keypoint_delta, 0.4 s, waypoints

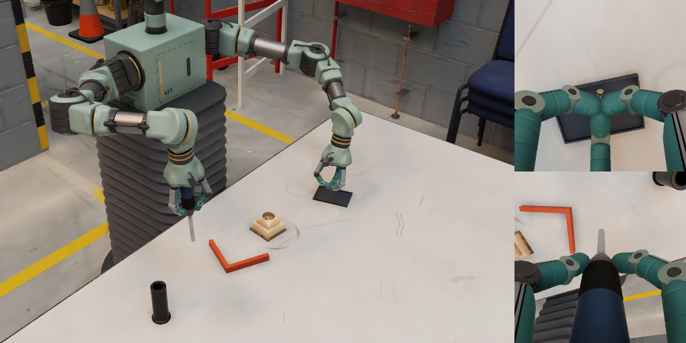R -153 933 1226, 6 99 8, -100 6 6, 24, tips 0 -19 145, 17 11 145, -18 11 145. L 247 1149 1611, -15 97 -18, -99 -15 4, 0, tips 0 8 133, 6 -4 133, -7 -3 132. Base. Camera 1204, 1 56 83, 100 -2 0

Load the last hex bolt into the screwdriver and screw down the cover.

R553493587503495525533497523t499516493i474490485m529485480 L473500519466470444457483464t500496498i496506496m505502497 B500500500
